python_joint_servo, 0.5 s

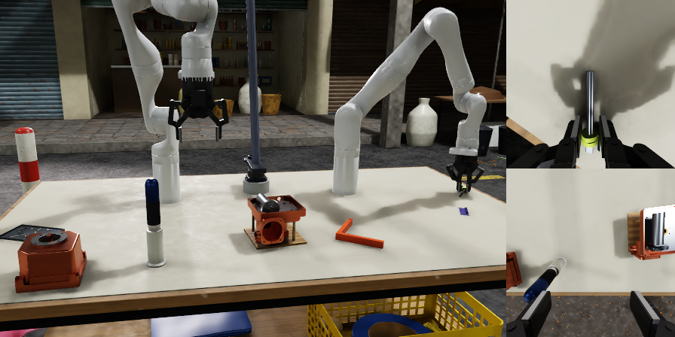R joints -18 26 -49 82 20 81 149, 494 -227 307, 0 0 -100, 0 100 0, 85. L joints -61 40 22 112 -24 28 144, 146 763 31, -4 8 -100, -70 -71 -3, 20. Camera 1592 -265 513, -96 15 -25, 16 99 0
right.servo_j([-0.314, 0.459, -0.853, 1.430, 0.345, 1.407, 2.598])
right.gripper.move(0.085)
left.servo_j([-1.071, 0.705, 0.388, 1.955, -0.419, 0.486, 2.511])
left.gripper.move(0.020)

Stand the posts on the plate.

left.gripper.move(0.000)
